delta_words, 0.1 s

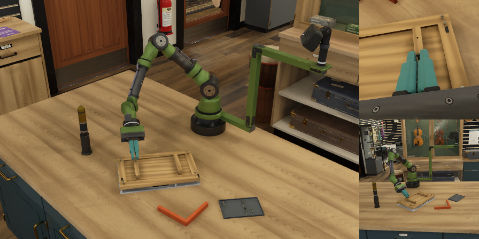R -176 973 1394, 15 57 -81, -98 -2 -19, 6. Camera 1051, 0 50 87, 100 0 0

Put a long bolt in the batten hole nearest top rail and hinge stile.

R down 2 near 1 tipaway 0 close 6
